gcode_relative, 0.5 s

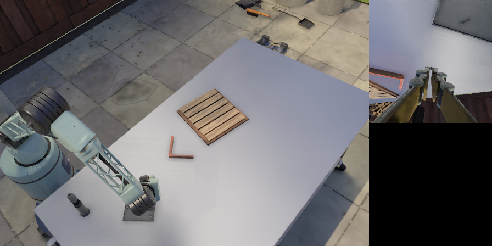R 572 -394 72, 13 66 -74, -98 21 2, 6. Base. Camera 623 -1182 1404, 13 61 -78, 94 -33 -10

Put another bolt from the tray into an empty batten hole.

G91 G1 X92.0 Y70.6 Z1.9 A-15.2 B3.4 C-0.9 S0.0
